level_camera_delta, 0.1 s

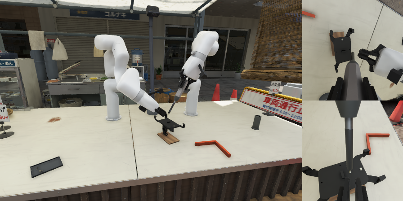R 62 306 788, 78 61 15, 18 0 -98, 8. L 183 153 815, -42 91 -8, -80 -41 -44, 30. Camera 491, 0 29 96, 100 -2 0

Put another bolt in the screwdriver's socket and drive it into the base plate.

R487497505501500495492 L485499512507486493470
